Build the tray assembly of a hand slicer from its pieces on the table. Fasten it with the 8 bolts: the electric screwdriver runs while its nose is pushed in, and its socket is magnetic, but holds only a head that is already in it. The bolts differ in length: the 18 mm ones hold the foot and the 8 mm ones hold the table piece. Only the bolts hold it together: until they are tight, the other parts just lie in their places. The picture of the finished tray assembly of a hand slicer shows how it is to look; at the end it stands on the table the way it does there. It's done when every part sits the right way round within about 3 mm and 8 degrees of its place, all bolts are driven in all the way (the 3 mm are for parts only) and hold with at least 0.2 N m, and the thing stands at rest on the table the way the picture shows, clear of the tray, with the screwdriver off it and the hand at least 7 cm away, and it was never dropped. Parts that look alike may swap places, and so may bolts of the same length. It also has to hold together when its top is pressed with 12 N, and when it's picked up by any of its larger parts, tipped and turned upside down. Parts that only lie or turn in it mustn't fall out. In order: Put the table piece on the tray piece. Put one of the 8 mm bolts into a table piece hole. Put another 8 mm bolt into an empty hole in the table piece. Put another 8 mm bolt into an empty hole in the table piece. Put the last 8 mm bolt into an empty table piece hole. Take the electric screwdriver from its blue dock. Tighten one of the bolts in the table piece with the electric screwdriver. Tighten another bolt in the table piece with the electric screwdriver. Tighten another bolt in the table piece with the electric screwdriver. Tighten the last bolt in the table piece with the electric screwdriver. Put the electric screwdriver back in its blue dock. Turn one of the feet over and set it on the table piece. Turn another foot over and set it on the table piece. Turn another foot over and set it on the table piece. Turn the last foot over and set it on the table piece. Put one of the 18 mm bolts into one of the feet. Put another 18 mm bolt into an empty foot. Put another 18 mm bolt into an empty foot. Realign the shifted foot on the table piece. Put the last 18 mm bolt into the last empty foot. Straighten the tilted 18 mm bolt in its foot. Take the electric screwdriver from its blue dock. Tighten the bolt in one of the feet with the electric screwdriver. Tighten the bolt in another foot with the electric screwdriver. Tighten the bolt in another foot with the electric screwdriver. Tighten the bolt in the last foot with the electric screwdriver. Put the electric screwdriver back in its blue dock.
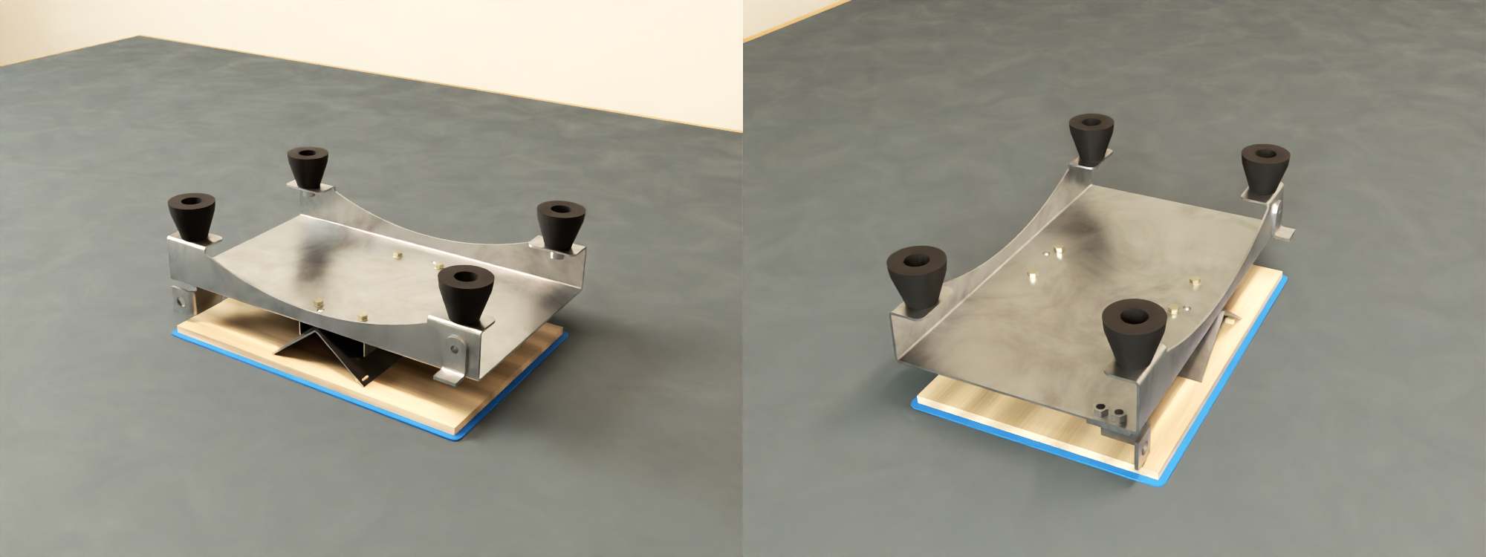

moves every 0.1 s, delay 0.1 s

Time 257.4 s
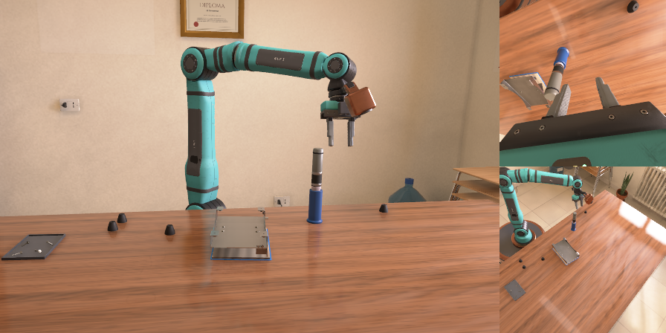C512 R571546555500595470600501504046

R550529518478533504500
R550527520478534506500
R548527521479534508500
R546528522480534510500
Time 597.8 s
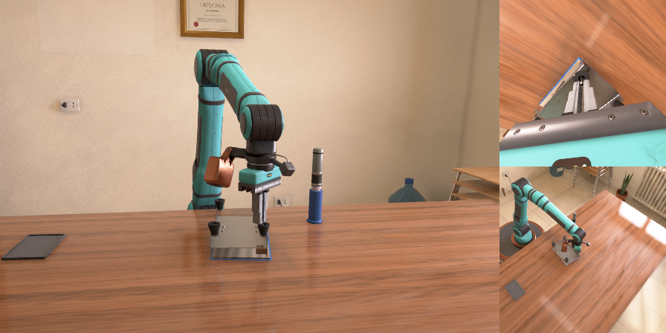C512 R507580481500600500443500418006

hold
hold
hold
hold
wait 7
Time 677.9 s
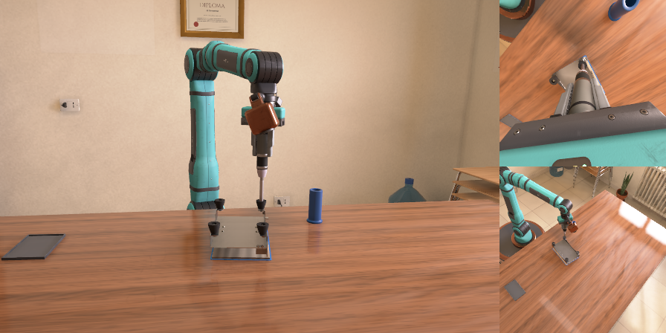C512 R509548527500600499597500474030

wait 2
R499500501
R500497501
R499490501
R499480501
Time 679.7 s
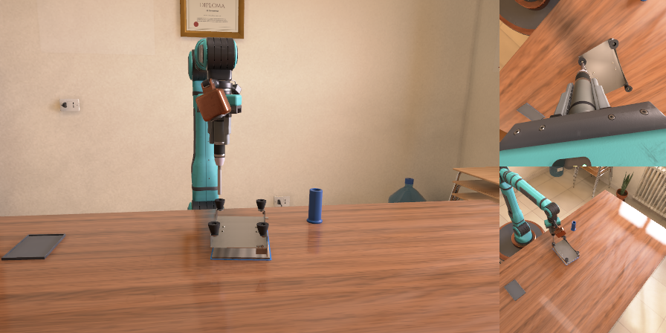C512 R480541526500600500596500473030

R499502501
R500501501
R500500501
hold
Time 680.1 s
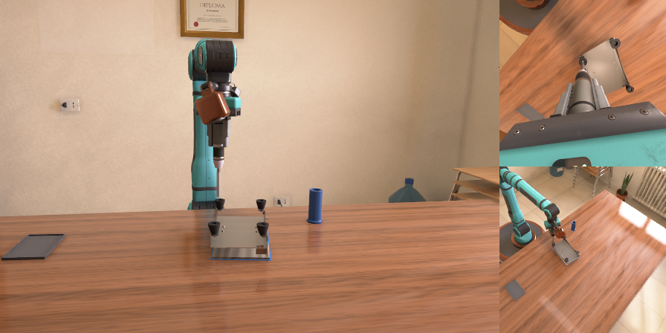C512 R479542526500600500596500473030

hold
R500499501
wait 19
R501499503
R502500505
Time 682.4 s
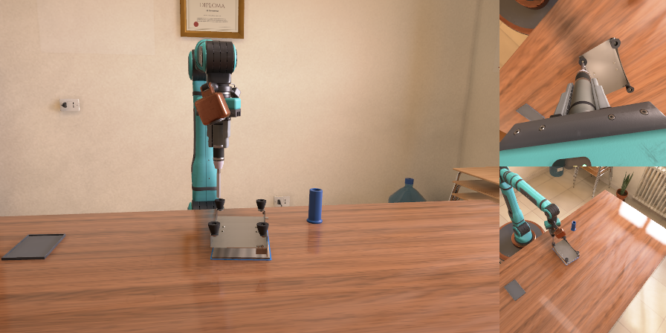C512 R479543526500600500596500473030

R502502505
R501503504
R500503502
R500502502
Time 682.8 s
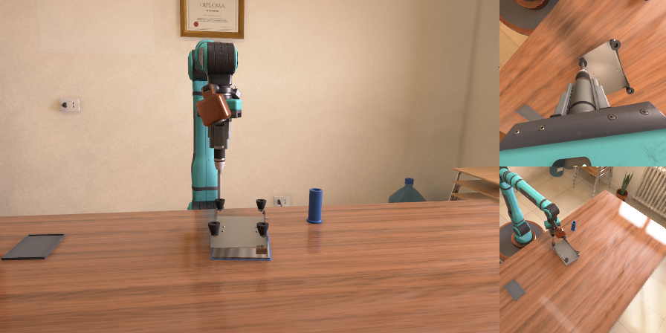C512 R480544527500600500596500473030

R500501501
R500500501
R499500501
R499500502
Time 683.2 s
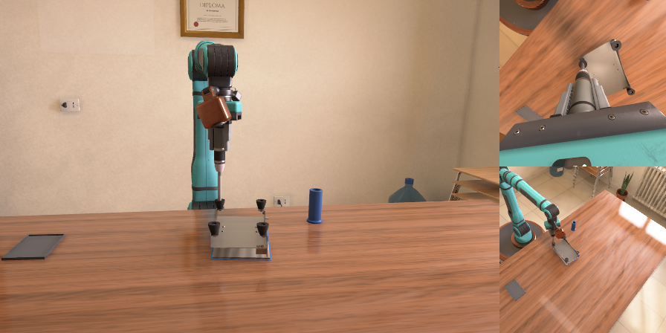C512 R480545527500600500596500473030

hold
R500500501
hold
hold
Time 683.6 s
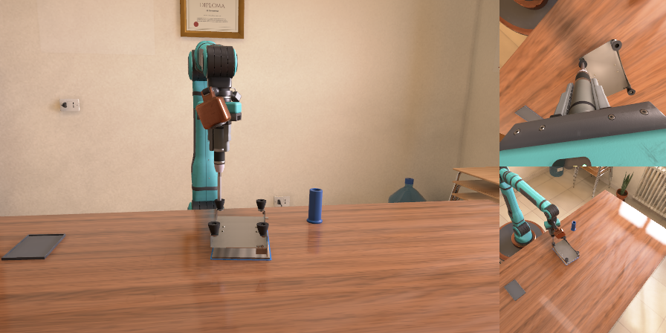C512 R480545527500600499596500473030

R500499501
hold
R501499502
hold
R501500501
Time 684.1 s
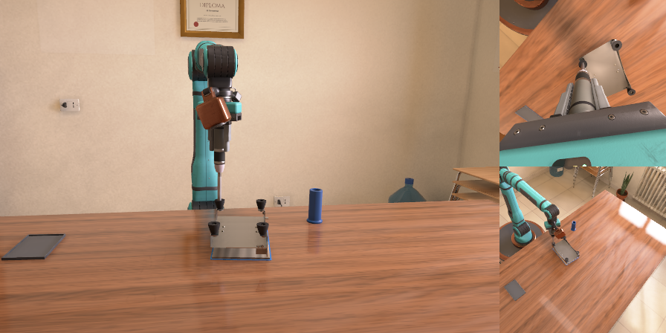C512 R480545527500600500596500473030

R500500501
hold
hold
hold
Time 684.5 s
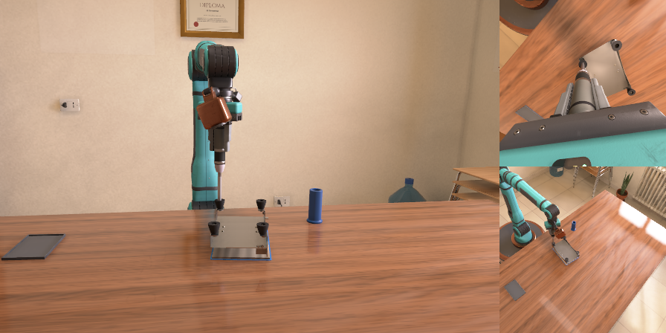C512 R480545527499600500596500473030

hold
hold
hold
hold
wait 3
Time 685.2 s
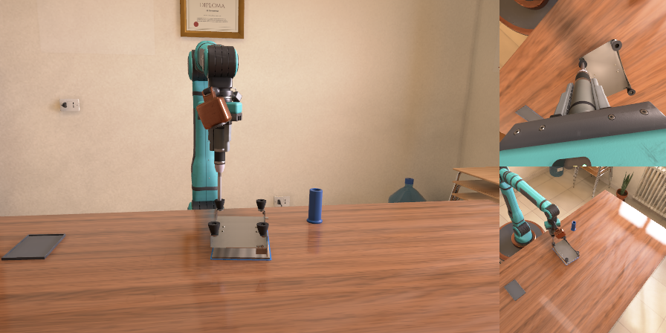C512 R480545527499600500596500473030

hold
hold
hold
hold
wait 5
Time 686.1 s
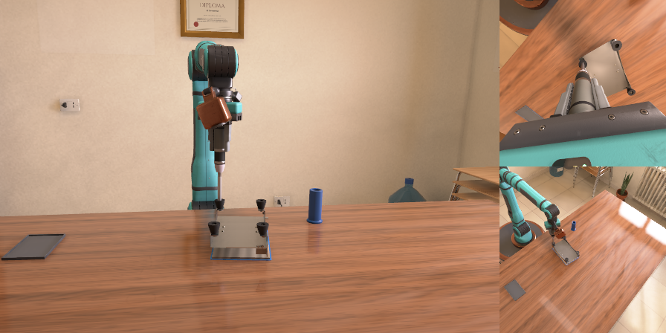C512 R480545527499600500596500473030

R499499501
R498498501
hold
hold
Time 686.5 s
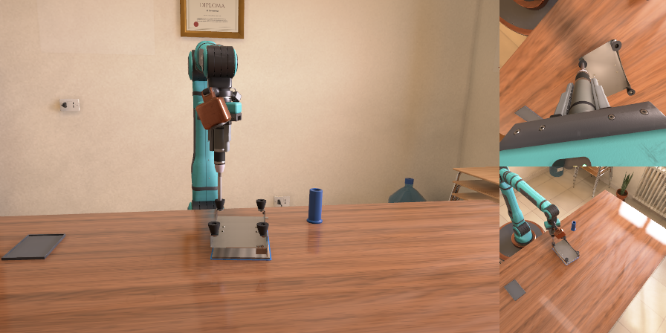C512 R480545527500600500596500473030

R500499501
R501499501
hold
R501499501
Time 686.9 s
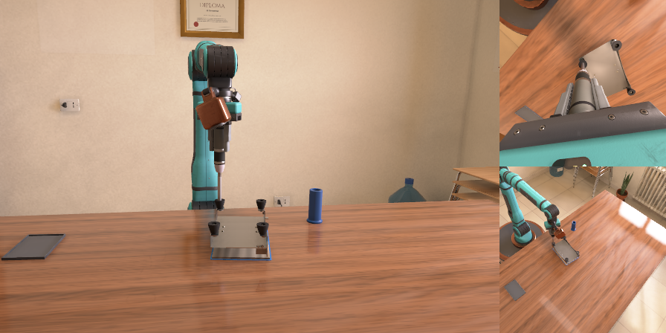C512 R480545527500600500596500473030

hold
hold
R500499501
hold
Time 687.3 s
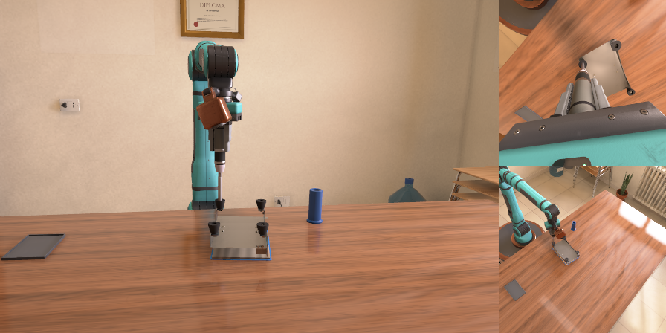C512 R480545527500600500596500473030

R500500501
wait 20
R500501502
R500502502
R499503502
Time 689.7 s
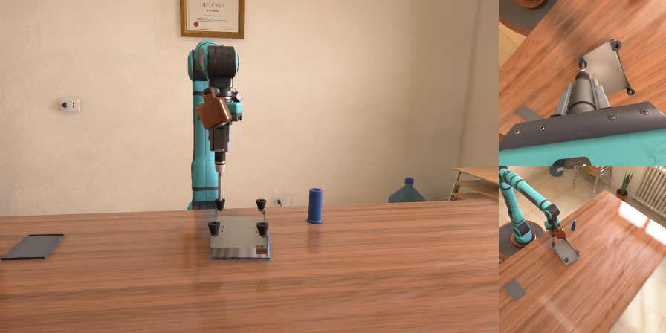C512 R480546527500600499596500473030

R499503501
hold
hold
hold
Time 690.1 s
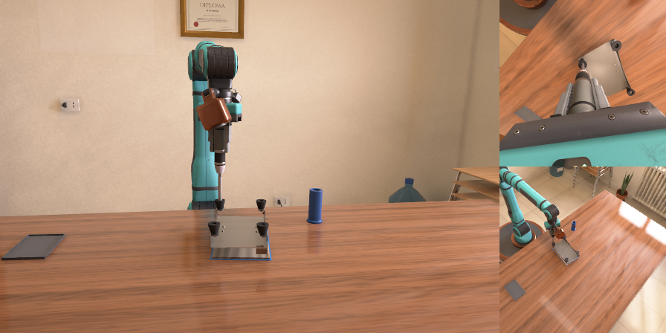C512 R480546527500600499596500473030

hold
hold
hold
hold
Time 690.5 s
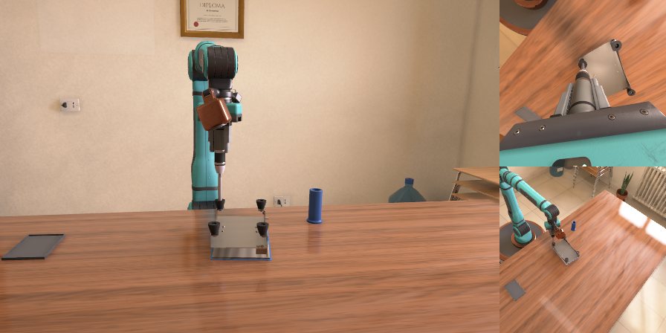C512 R480546527500600499596500473030

R500500501
hold
R499498502
hold
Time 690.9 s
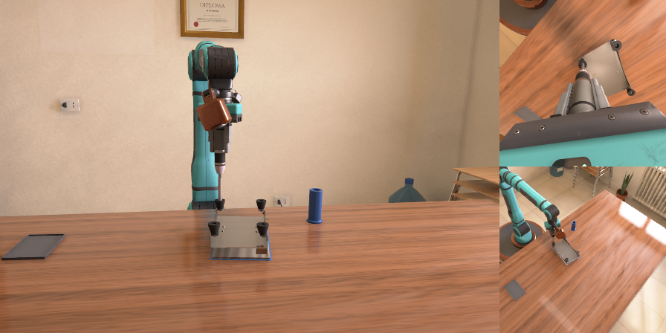C512 R480546527500600499596500473030

hold
hold
hold
hold
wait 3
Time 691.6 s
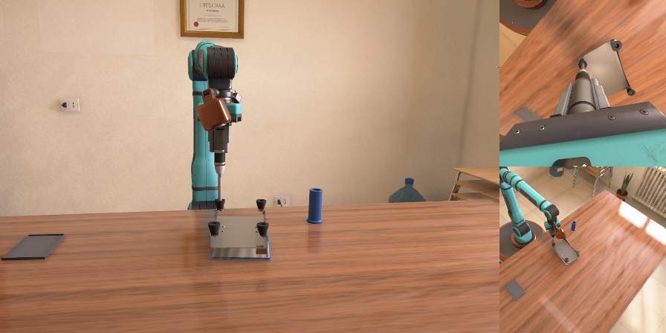C512 R480546527500600499596500473030

hold
hold
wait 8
R500499501
R500501501
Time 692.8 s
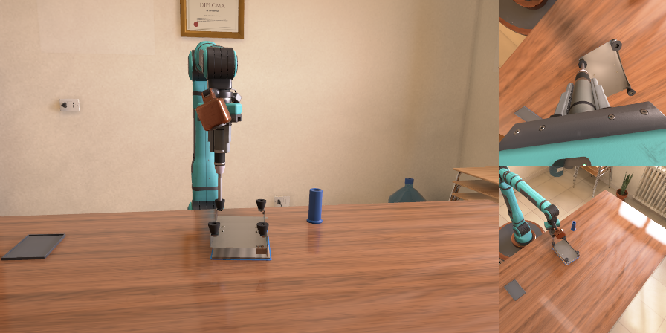C512 R480546527500600499596500473030

R500502501
R500503501
R500503501
R500503501
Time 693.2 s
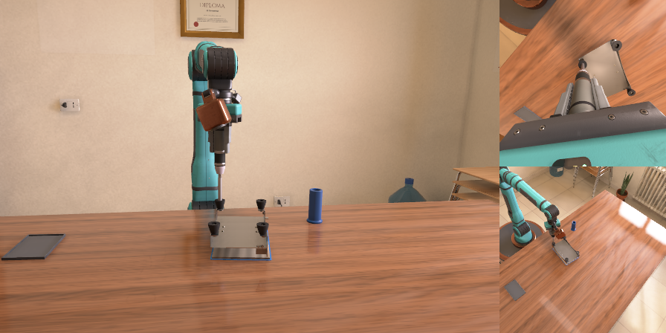C512 R480547527500600499596500473030

R500503501
R500503501
hold
hold
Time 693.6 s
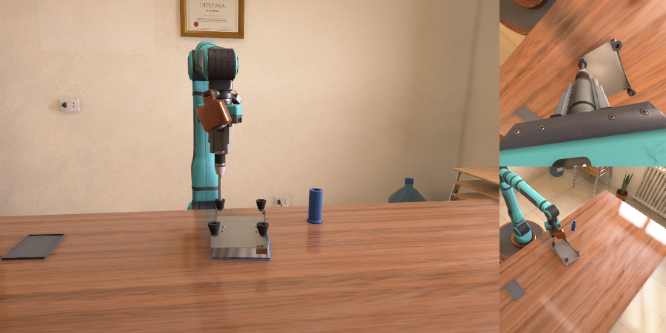C512 R480547527500600499596500473030

hold
hold
hold
R500503501
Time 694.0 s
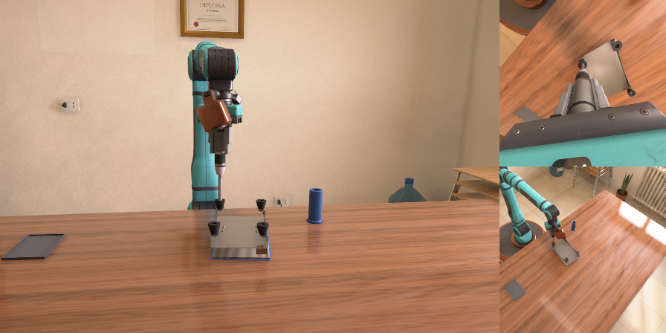C512 R480547527500600499596500473030

hold
hold
hold
hold
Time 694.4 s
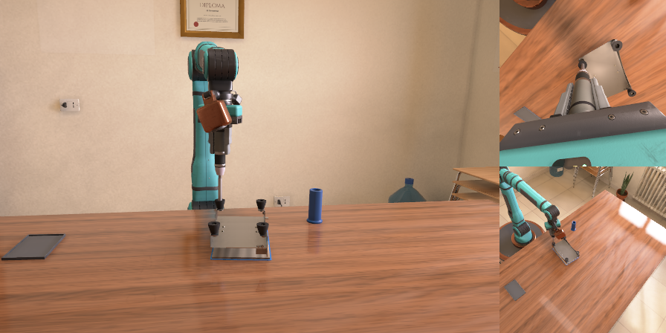C512 R480547527500600499596500473030

hold
R500503501
hold
R499503501
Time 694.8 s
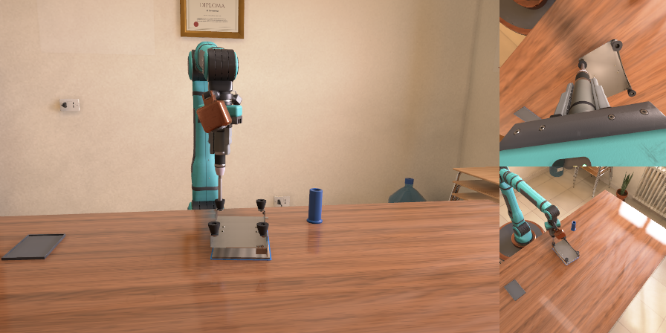C512 R480548527500600499596500473030

hold
hold
hold
hold
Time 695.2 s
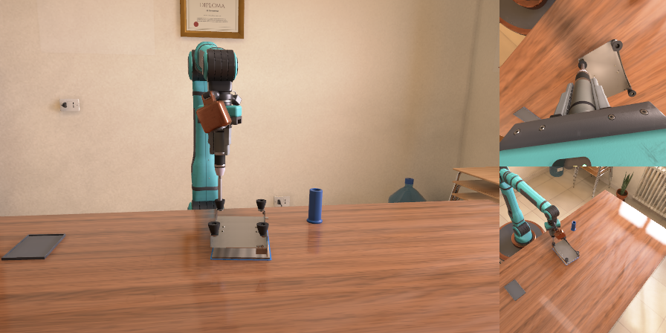C512 R480548527500600500596500473030

hold
hold
R499503500
hold
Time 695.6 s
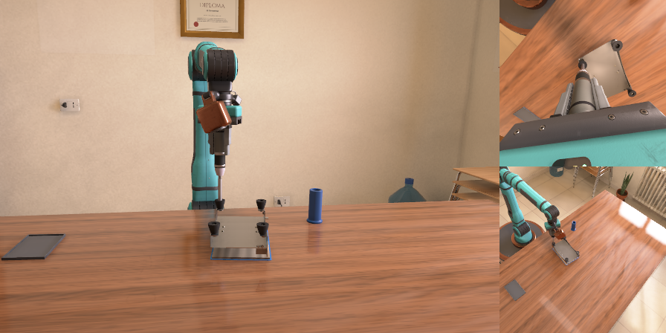C512 R480548527500600500596500473030

hold
hold
hold
R500503501
